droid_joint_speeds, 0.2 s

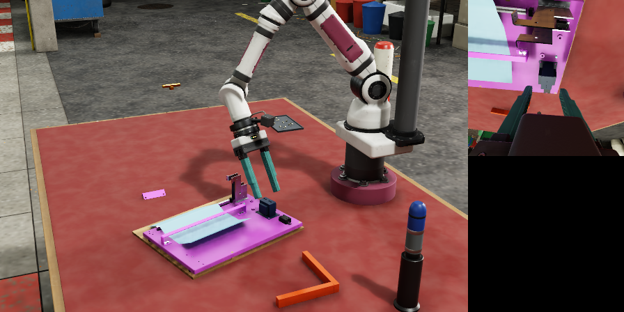R joints 10 33 120 20 57 18, 301 56 842, -16 47 -87, -95 -32 0, 47. Camera 795 1218 1456, -31 -87 -38, -94 34 -2

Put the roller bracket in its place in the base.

[0.03, -0.06, -0.17, -0.21, 0.15, 0.16, 0.32]
